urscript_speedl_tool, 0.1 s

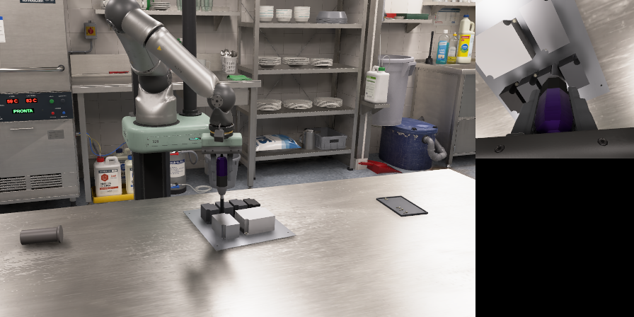R -38 445 1309, 1 100 4, -100 1 -5, 31. Base. Camera 595, 0 29 96, 100 -2 0

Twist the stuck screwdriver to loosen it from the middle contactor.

speedl(in_tool([0.000, 0.000, 0.000, 0.00, 0.00, 0.00]), a=5)
rq_move(207)
set_base([0.000, 0.000, 0.00])
